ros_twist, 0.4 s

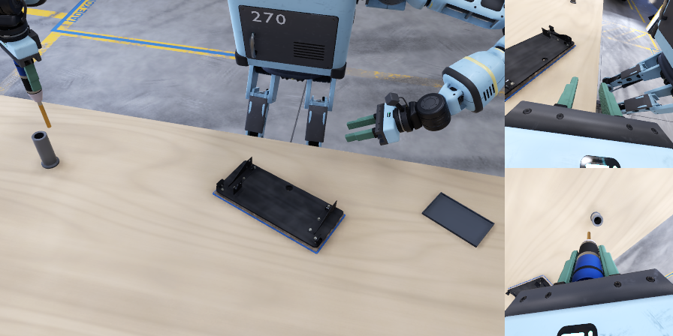R 475 -545 284, 2 -1 -100, -56 -83 0, 36. L 284 213 116, 0 -88 -48, -100 0 0, 40. Base. Camera 1260 165 959, -67 -15 -72, -22 97 1

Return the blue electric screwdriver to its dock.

right_twist: {linear: {x: 0.001, y: -0.095, z: -0.051}, angular: {x: 0.00, y: -0.01, z: -0.27}}
right_gripper: {position: 0.000}
left_twist: {linear: {x: 0.000, y: 0.000, z: 0.000}, angular: {x: 0.00, y: 0.00, z: 0.00}}
left_gripper: {position: 0.040}
cmd_vel: {linear: {x: 0.000, y: 0.000}, angular: {z: 0.000}}
